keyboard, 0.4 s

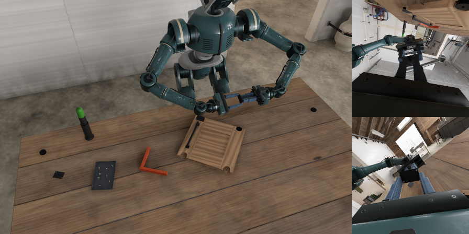R 327 935 993, 96 -4 28, 27 43 -86, 45. L 358 936 1003, -96 0 -29, 29 0 -96, 18. Base. Camera 1847, 0 73 68, 100 0 0

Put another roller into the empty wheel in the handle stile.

R> x11 L> d28 w8
